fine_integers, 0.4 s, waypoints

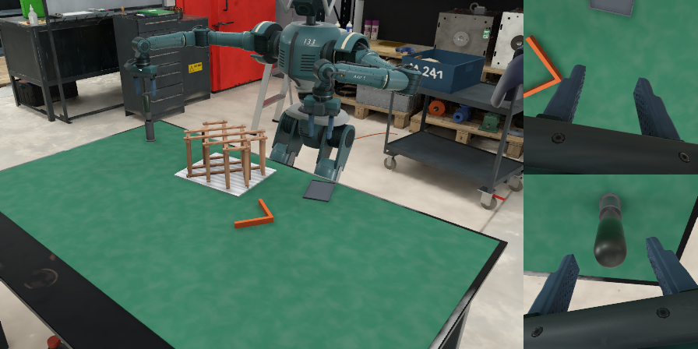R 440 -593 231, 0 -1 -100, 33 -94 1, 69. L 440 339 272, 0 0 -100, -33 94 0, 50. Base. Camera 1646 1099 821, -69 -58 -44, -64 76 1
44034,-59289,23109,30898,5248,-76,6892,43982,33940,27186,5272,-30927,1,4992,0,0,0

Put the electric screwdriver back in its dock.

44090,-59348,27933,30898,5269,-141,6892,43982,33944,27194,5272,-30928,4,4992,0,-16,-1
